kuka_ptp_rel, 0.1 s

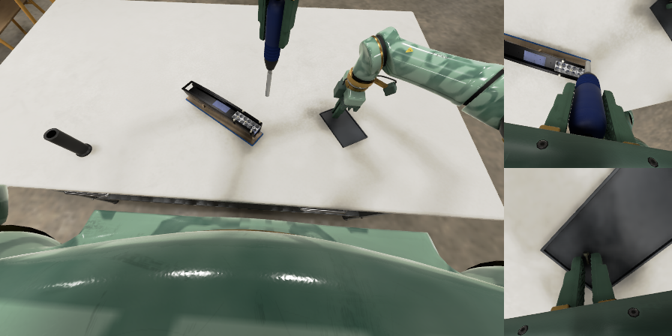R joints 86 41 -90 80 -128 93 107, 572 -263 15, 0 0 -100, -100 8 0, 10. L joints 122 6 -92 77 147 -116 79, 511 -15 287, 0 0 -100, -50 -86 0, 32. Torso joints 242. Base. Camera 164 3 490, 36 2 -93, 7 -100 0

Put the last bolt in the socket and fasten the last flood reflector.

R: PTP_REL {A1 -0.02, A2 0.08, A3 0.00, A4 0.06, A5 0.00, A6 -0.02, A7 0.01}
R: GRIP(6.8)
L: GRIP(0.5)
